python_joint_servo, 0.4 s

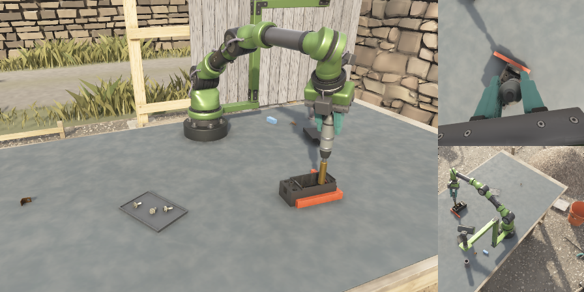R joints -2 55 9 36 -28 126 20, 524 129 200, -25 37 -90, 82 57 0, 31. Camera 1104 -386 493, -84 33 -43, 37 93 -1
arm.servo_j([-0.034, 0.962, 0.160, 0.623, -0.493, 2.199, 0.356])
arm.gripper.move(0.031)

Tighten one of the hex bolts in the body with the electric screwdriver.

arm.servo_j([-0.031, 0.960, 0.162, 0.650, -0.473, 2.162, 0.371])
arm.gripper.move(0.000)
